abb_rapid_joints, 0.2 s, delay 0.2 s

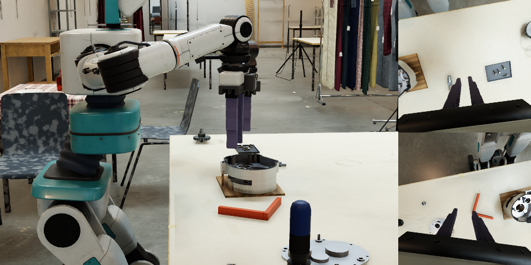R joints 106 76 -89 113 -80 104 -123, 381 -372 213, 0 1 -100, 32 95 1, 45. L joints 91 47 -90 97 -89 90 -130, 484 234 121, 0 0 -100, 0 100 0, 22. Torso joints 307. Base. Camera 242 -1693 519, 4 98 -21, 100 -4 -1
T_ROB_R: MoveAbsJ [105.8,76.2,-88.9,112.9,-79.7,103.5,-123.1], vmax, fine, tool0;
T_ROB_R: g_MoveTo 44.7;
T_ROB_L: MoveAbsJ [91.3,46.7,-90.3,97.0,-89.0,90.4,-129.8], vmax, fine, tool0;
T_ROB_L: g_MoveTo 21.6;
Set_torso [307.4];
Set_base [0.0,0.0,0.0];

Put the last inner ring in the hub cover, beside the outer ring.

T_ROB_R: MoveAbsJ [102.2,85.5,-91.7,108.1,-85.8,99.8,-130.4], vmax, fine, tool0;
T_ROB_R: g_MoveTo 31.1;
T_ROB_L: MoveAbsJ [93.1,49.1,-93.4,97.9,-88.1,88.8,-131.5], vmax, fine, tool0;
Set_base [0.0,0.1,0.0];
